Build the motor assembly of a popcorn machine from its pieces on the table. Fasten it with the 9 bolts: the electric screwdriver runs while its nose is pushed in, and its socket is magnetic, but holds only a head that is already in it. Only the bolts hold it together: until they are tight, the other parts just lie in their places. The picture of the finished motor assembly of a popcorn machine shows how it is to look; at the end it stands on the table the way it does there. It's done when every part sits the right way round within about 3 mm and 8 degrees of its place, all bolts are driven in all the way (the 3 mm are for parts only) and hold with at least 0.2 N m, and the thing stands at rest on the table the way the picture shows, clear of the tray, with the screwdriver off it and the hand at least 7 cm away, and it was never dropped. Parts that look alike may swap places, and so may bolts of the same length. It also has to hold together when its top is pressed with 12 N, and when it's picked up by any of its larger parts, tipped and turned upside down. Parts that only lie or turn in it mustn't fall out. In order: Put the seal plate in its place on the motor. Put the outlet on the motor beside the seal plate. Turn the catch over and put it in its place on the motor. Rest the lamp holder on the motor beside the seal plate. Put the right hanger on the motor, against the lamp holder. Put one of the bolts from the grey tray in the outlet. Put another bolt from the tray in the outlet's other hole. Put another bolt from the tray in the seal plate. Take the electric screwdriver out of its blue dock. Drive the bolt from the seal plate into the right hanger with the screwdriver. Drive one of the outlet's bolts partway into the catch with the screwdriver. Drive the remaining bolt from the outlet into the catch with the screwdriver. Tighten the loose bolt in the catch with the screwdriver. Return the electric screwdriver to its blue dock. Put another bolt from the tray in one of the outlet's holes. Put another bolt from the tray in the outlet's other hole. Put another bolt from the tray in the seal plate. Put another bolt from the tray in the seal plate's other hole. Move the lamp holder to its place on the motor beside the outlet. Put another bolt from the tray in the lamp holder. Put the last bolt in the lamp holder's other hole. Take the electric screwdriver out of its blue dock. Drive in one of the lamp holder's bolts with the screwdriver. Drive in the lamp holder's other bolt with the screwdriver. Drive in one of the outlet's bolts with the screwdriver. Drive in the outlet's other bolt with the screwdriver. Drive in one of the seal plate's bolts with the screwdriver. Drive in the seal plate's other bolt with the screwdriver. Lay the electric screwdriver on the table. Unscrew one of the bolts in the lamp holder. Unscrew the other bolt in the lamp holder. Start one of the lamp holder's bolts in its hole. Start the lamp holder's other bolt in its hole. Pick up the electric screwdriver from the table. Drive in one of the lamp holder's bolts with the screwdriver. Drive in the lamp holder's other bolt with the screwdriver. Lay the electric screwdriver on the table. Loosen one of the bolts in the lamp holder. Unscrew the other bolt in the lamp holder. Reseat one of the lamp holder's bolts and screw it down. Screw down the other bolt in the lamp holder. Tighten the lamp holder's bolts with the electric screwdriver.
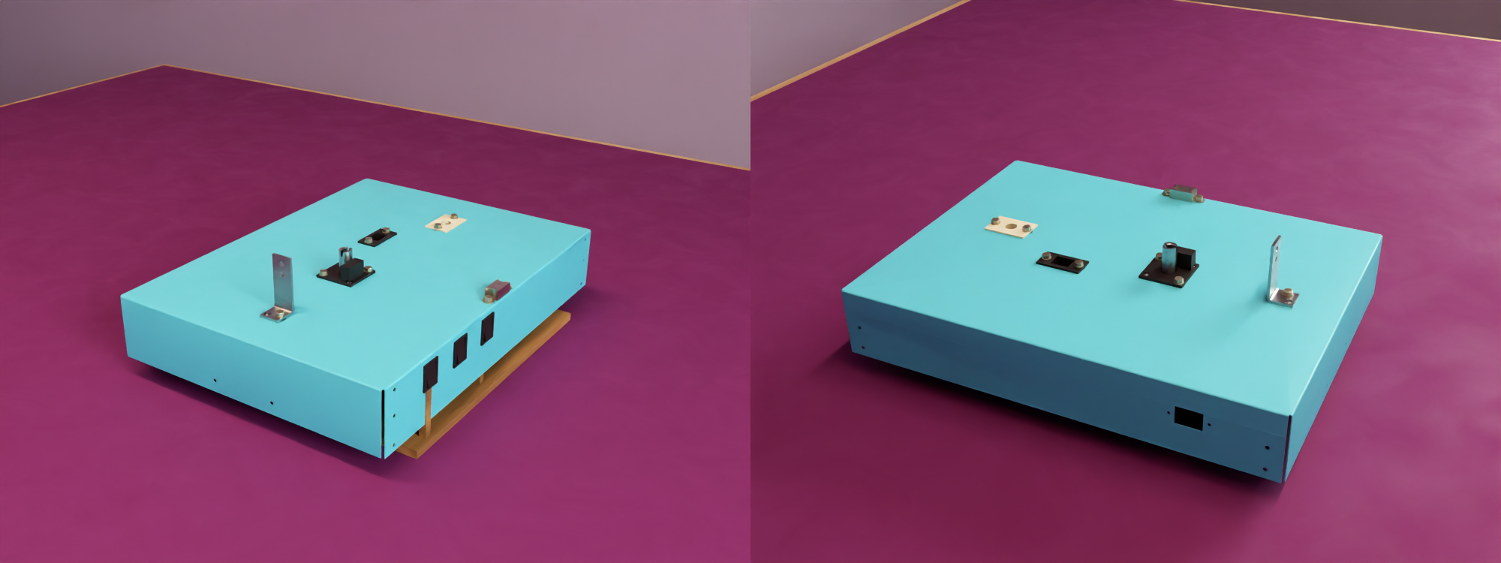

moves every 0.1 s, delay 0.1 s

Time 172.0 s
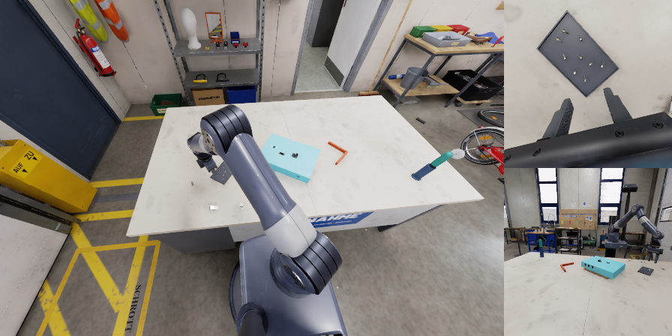C554 R448682379502600506555504416051e489569328 E494554

R456509488492506509500
R463508490493505507500
R469509491495504506500
R480511493497503504500
R491512496
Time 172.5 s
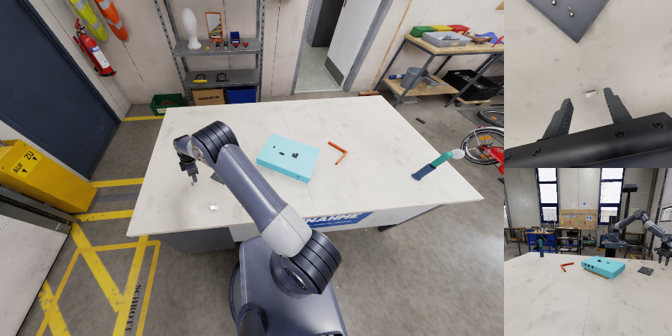C554 R426688373489599494547500412051e482580328 E494554

R497509498
hold
hold
hold
hold
hold
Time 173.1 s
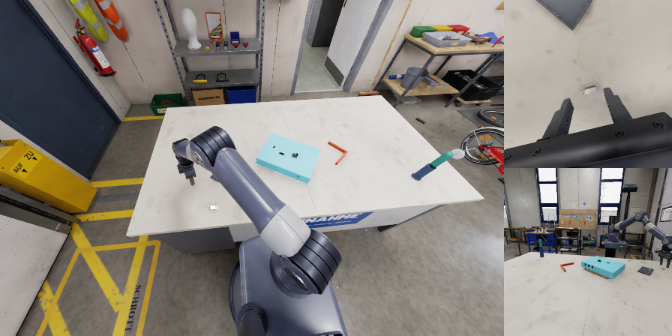C554 R425691372488599493546499411051e481582329 E494554

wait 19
R501500499
R502502499
R503503499
R503503498
R502504497
R502504498
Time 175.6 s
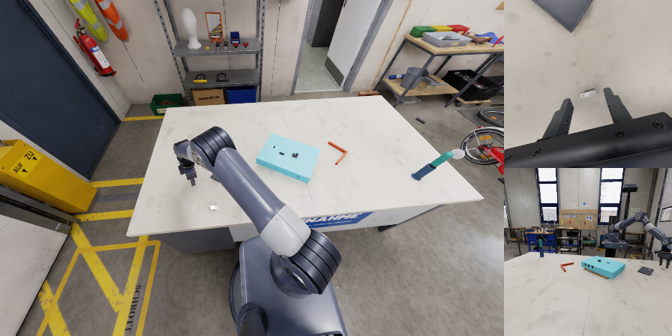C554 R425693372488599493546499411051e481583329 E494554

R502503499500499500500
R503504499
R503504499
R502504499
R501503499
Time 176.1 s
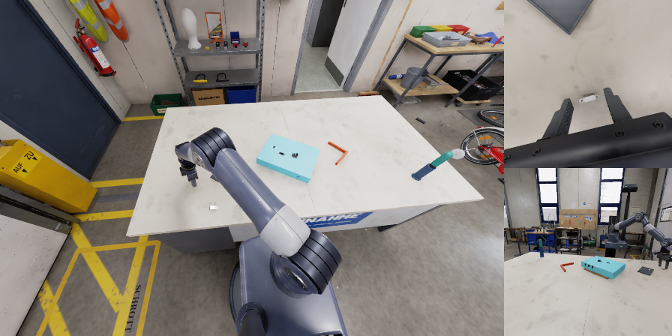C554 R426696371488599493547499412051e481584330 E494554

R500503499
R500503499
R500503498
R500502499
R501503499
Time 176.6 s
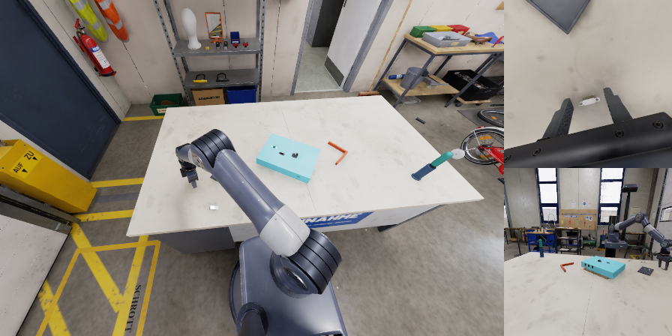C554 R426698371488599493547499412051e480585330 E494554

R501503499
hold
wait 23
R500500499
hold
hold
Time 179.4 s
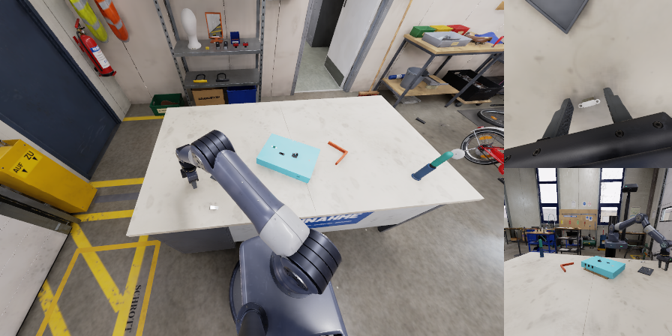C554 R426699371488599493547499412051e480586330 E494554

R501498500
hold
hold
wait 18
R501499499500500500494
hold
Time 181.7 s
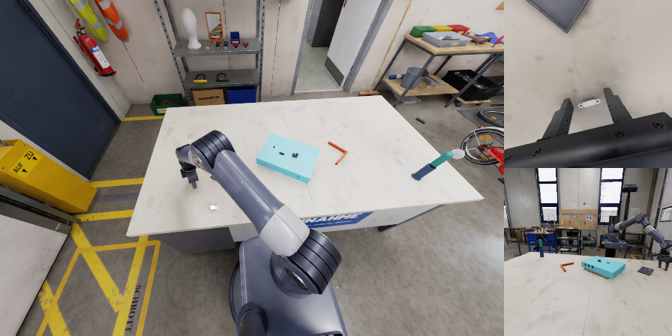C554 R426699371488599493547499412051e480586330 E494554

R501499499500500500494
R501499499500500500494
R501499499500500500494
R501499500500500500494
R501499500500500500494
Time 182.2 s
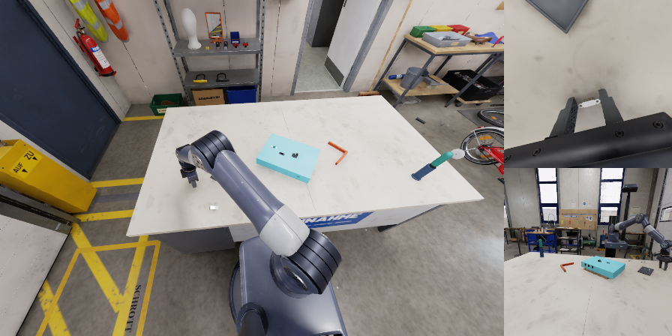C554 R426699371489599493547499412035e480586330 E494554

hold
hold
R500499499500500500494
hold
R501499499
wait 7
R501493499502499500500
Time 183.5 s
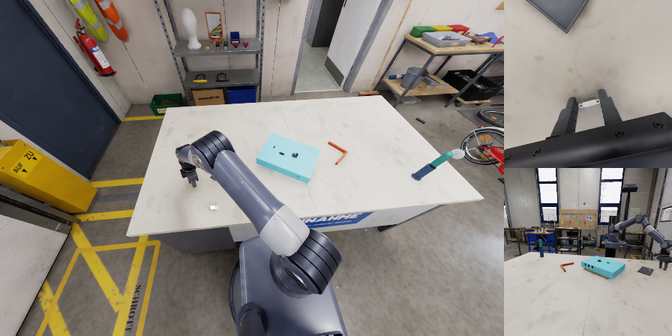C554 R426699371489599493547499412035e480587330 E494554

R501486499503498498500
R500486499508494494500
R500492499514490489500
R501497499517487486500
R501498500517487486500
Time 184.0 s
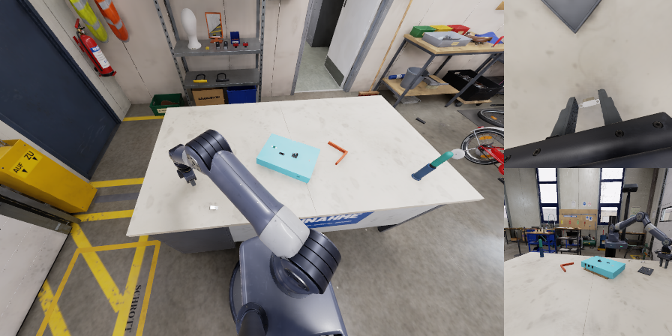C554 R426695371500600508557506418035e476583323 E494554

R501498501517487486500
R501497501517487486500
R500497501518486486500
R500498501518487487500
R500498500517487487500
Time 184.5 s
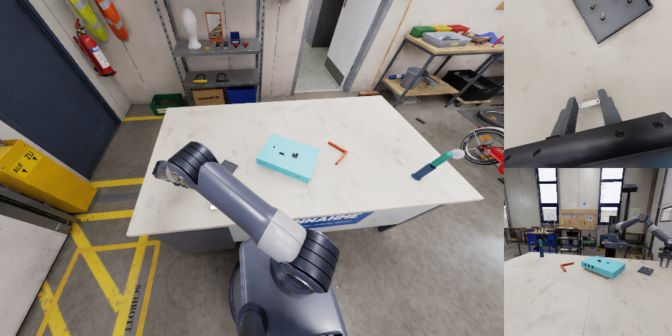C553 R426694372519589542578512439035e468585314 E494554

R499497500517487486500
R499497500518486486500
R498497501517486487500
R498498501517487487500
R497499500517487487500
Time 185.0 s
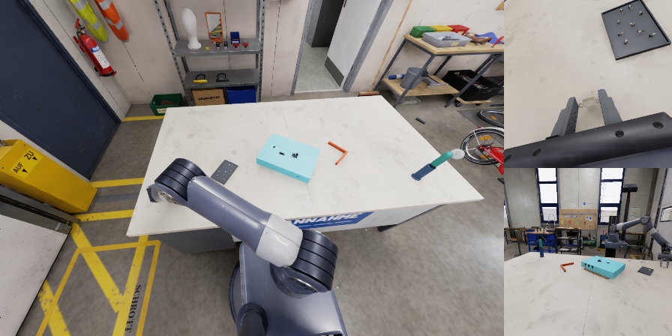C553 R425692373523567570592508462035e463590307 E494554

R498503499513491490500
R500508499507495495500
R501507499503498498500
hold
hold
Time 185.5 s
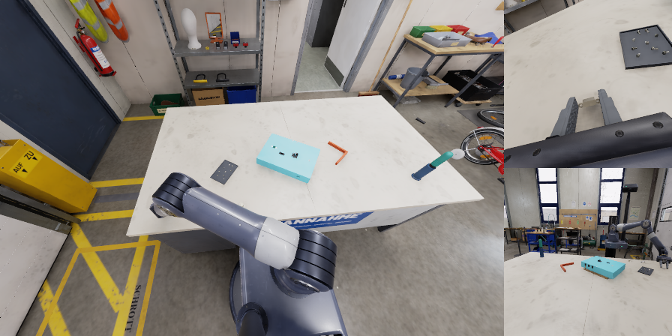C553 R424695372520548585597499477035e459599303 E494554

hold
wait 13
R500500500
R500501500
R501502499500499500500
R501502499
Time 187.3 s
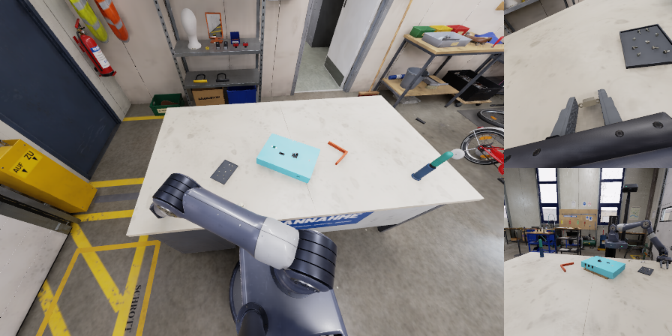C553 R424695373521548585597500477035e459600303 E494554

R501501500
R501501500
R501501500
R500501499
R501501499
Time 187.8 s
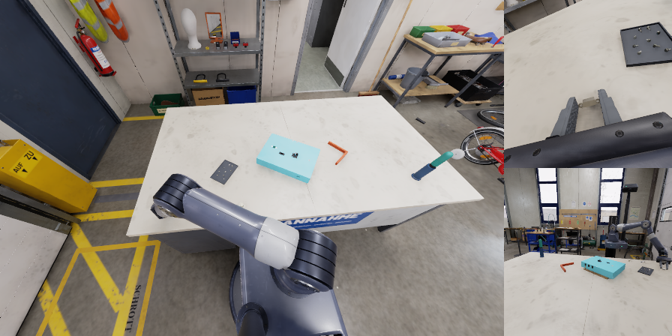C553 R424697373520548585597499478035e459601303 E494554

hold
R501499500
hold
hold
hold
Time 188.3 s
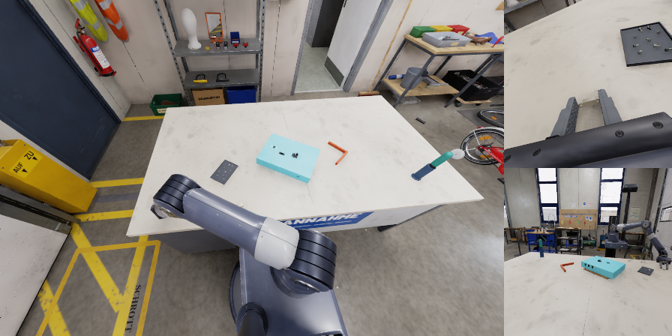C553 R424697373520548585597499478035e459600303 E494554

hold
hold
hold
hold
R501499499500500500515
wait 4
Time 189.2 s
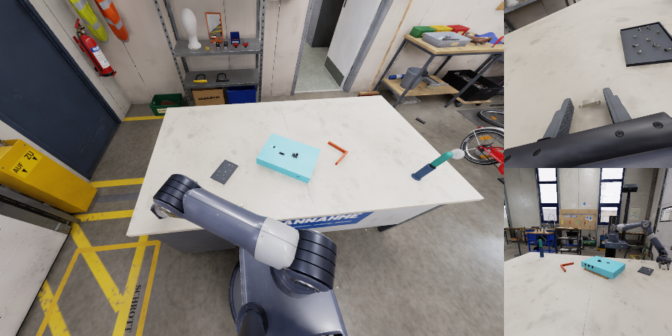C553 R424697372520548585597499478050e459600303 E494554

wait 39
R500498499
R499491493499500500500
R498484488496500501504
R499484491487500503500
R501487497477500505500
R502490500473501507500
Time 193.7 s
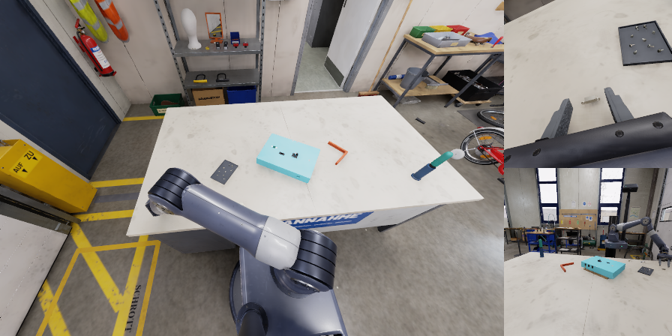C553 R423691369518564575598498478054e463588304 E494554

R502491501472501507500
R501493501473500507500
R500493502474500507500
R501494503474500507503
R502496504475500507500
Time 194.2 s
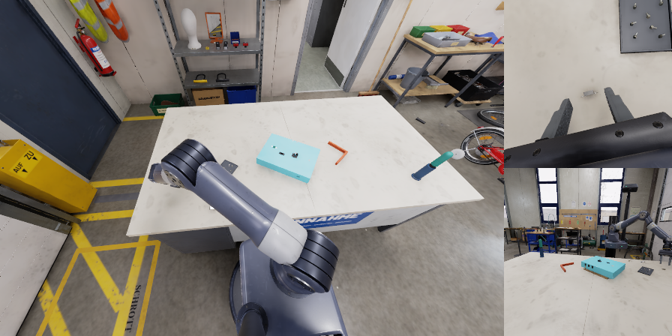C553 R423687370509594533597499478055e473577315 E494554

R502504504483500505496
R502511504492500502500
R502509502497500500500
hold
hold
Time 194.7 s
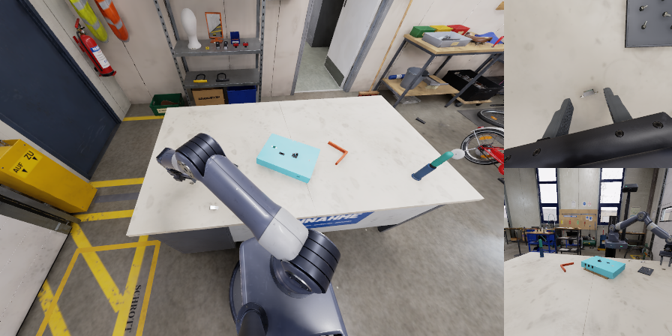C554 R423690371505599517598499478051e475581321 E494554

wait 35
R501500499
R501502499
R500504500
R500504500
R501504500
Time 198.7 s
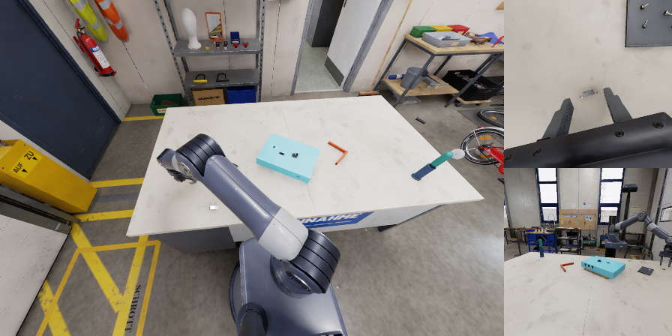C553 R423692371505598517598499478051e475582321 E494554

R501504500
R501504500
R501504500
R502504500
R502504500501500501500
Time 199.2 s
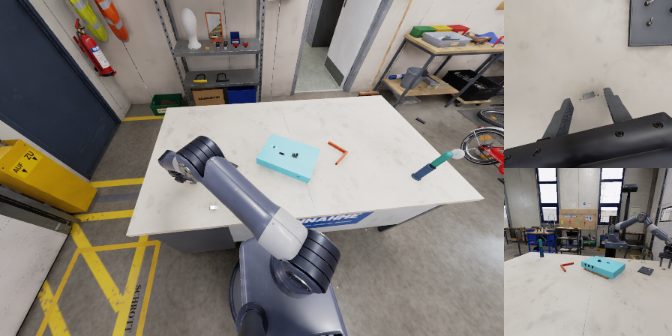C553 R423695372505598517598499478051e474584322 E494554

R501504500
R501503501
R501503501
R501503500
R501504499
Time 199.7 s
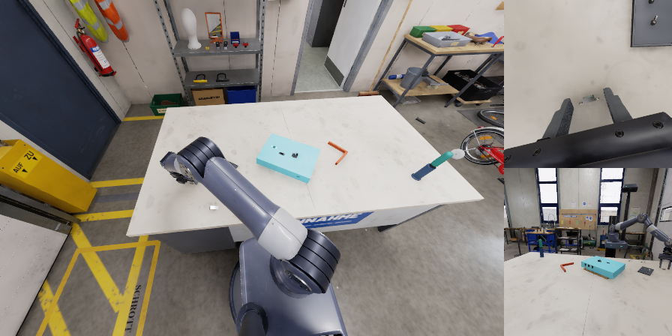C553 R424697372504598517598500478051e474586322 E494554

R501503500
R500502500
hold
hold
hold
